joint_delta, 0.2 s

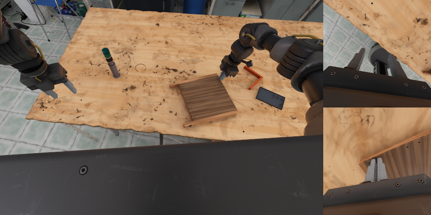R joints 70 33 -87 47 -72 -4 13, 607 -391 60, 1 5 -100, -100 1 -1, 4. L joints 105 55 -106 126 -82 4 -4, 418 351 269, 0 0 -100, 26 -96 0, 60. Torso joints 807. Base. Camera 111 -4 721, 44 -3 -90, -6 -100 0

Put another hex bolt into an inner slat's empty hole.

R491503511448512578441496 L500499500500500501500500 B500500500
